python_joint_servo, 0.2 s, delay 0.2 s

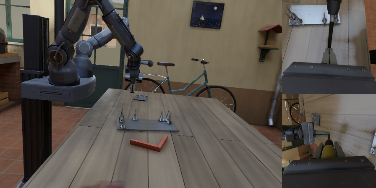R joints 1 31 1 111 36 44 -37, 425 -60 215, -2 70 -72, 17 -70 -69, 35. L joints 16 46 22 113 3 23 87, 422 42 123, 0 -60 -80, -100 -1 1, 2. Torso joints 547. Base. Camera 482 -1251 415, 0 97 -23, 100 2 9
right.servo_j([0.017, 0.550, 0.017, 1.941, 0.620, 0.766, -0.651])
right.gripper.move(0.035)
left.servo_j([0.283, 0.809, 0.392, 1.964, 0.054, 0.405, 1.524])
left.gripper.move(0.002)
torso.move(0.547)
base.move(0.000, 0.000, 0.000)

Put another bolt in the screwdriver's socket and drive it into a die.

right.servo_j([0.013, 0.563, 0.027, 1.943, 0.633, 0.750, -0.654])
right.gripper.move(0.000)
left.servo_j([0.284, 0.809, 0.398, 1.965, 0.057, 0.406, 1.522])
left.gripper.move(0.000)
